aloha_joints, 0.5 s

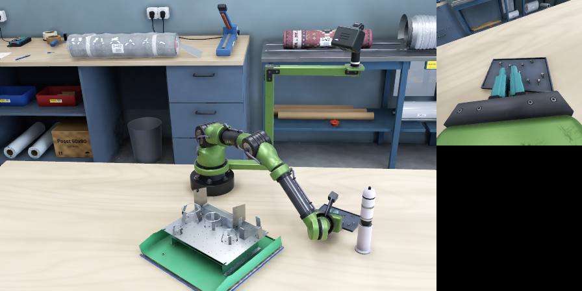R joints -36 71 10 61 10 113 6, 217 432 27, -89 30 -34, 32 95 0, 11. Camera 1553 246 907, -90 -13 -42, -12 99 -4
[-0.636, 1.246, 0.176, 1.071, 0.176, 1.972, 0.112, 0.11]

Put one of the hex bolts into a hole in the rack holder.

[-0.633, 1.266, 0.177, 1.063, 0.176, 1.968, 0.105, 0.00]
